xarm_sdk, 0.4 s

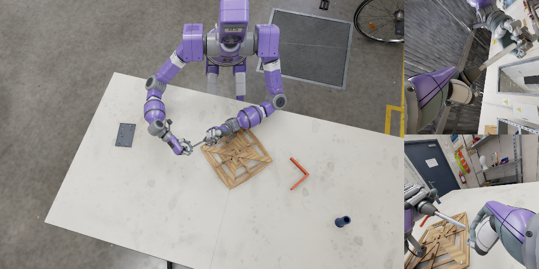R 560 -198 115, -14 81 -57, 98 17 0, 0, tips 18 40 106, 19 53 108, 7 45 65, -10 42 58. L 601 -96 240, 96 -13 24, 26 73 -64, 0, tips 35 -63 103, 20 -37 69, 5 -35 68, -9 -33 63. Base. Camera 1170 -88 1689, -40 -4 -92, -1 100 -3
right.set_servo_cartesian([559.8, -198.5, 115.5, 179.8, -55.0, 100.1])
right.set_gripper_position(0)
right.move_thumb(17.6, 40.2, 105.9)
right.move_index(18.9, 52.9, 107.9)
right.move_middle(6.6, 44.6, 65.1)
right.move_ring(-10.0, 42.0, 57.7)
left.set_servo_cartesian([600.5, -96.0, 240.0, -69.4, 47.0, -82.3])
left.set_gripper_position(0)
left.move_thumb(35.5, -63.2, 102.7)
left.move_index(19.7, -36.6, 68.9)
left.move_middle(5.3, -35.5, 68.4)
left.move_ring(-9.4, -32.6, 62.6)
base.move(0.0, 0.0, 0.0)

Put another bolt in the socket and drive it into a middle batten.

right.set_servo_cartesian([560.2, -201.3, 112.0, 179.7, -55.0, 100.1])
right.move_thumb(18.3, 43.2, 104.5)
right.move_index(19.6, 50.4, 105.8)
right.move_middle(6.6, 44.7, 64.5)
right.move_ring(-10.0, 42.0, 57.8)
left.set_servo_cartesian([600.6, -95.9, 240.1, -69.8, 46.9, -82.5])
left.move_thumb(34.0, -64.3, 102.3)
left.move_index(21.6, -46.5, 56.8)
left.move_middle(6.1, -44.4, 60.3)
left.move_ring(-9.8, -41.6, 54.6)
base.move(0.1, 0.1, 0.0)
